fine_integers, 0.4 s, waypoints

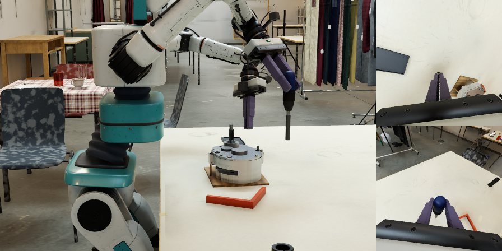R 504 -145 296, 45 -54 -71, -77 -64 0, 34. L 443 243 97, -8 -43 -90, 58 -75 31, 4. Base. Camera 140 -1693 519, 4 98 -21, 100 -4 -1
50425,-14492,29623,23865,-11249,9854,3417,44275,24332,9725,26004,8113,-2909,384,0,0,0

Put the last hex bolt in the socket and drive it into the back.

50452,-14462,29889,23850,-11246,9892,2422,45299,16842,10401,25092,1863,-1931,29,11,1,1
